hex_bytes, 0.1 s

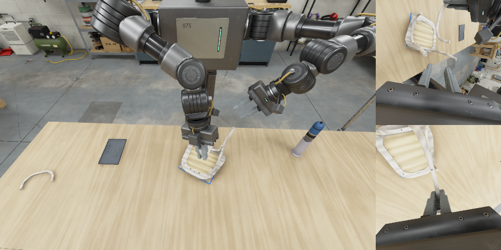R 41 511 323, 13 95 -28, 85 -25 -46, 9. L 186 442 469, -66 74 11, -66 -65 38, 31. Base. Camera 713, -1 74 67, 100 2 0

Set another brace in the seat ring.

84970B87888981E7FCFFF846852818868836A34B89800800800
